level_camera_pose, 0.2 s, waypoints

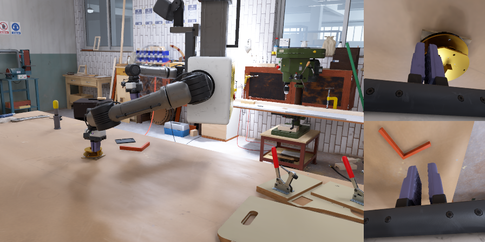R -270 293 1849, 7 100 -4, 53 0 85, 14. L -430 497 1541, -1 100 0, -94 -1 33, 5. Base. Camera 557, 0 22 98, 100 -1 0
R433573712507600496553500585014 L393624635499600500406499533005 B500500500

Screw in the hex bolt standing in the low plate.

L391624636499600500427499568006
